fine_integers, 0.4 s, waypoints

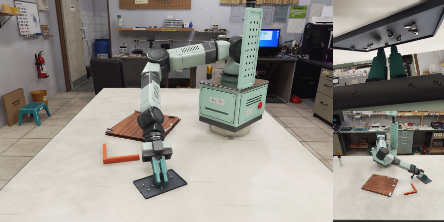R -109 553 29, -69 41 -60, -51 -86 0, 12. Camera -596 1012 487, 67 -66 -33, -70 -72 1
-10890,55313,2872,-25224,6957,12616,1162

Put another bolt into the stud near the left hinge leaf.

-10828,55324,2203,-25173,6919,12685,1162
